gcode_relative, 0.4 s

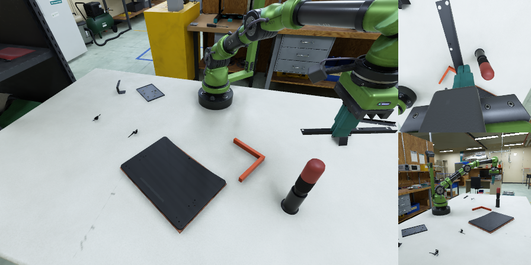R 552 -36 256, -1 8 -100, 85 -53 -5, 0. Camera 678 -441 542, -65 33 -69, 47 88 -2

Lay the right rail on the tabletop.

G91 G1 X-34.3 Y-77.7 Z16.5 A1.1 B0.8 C-25.4 S2.7
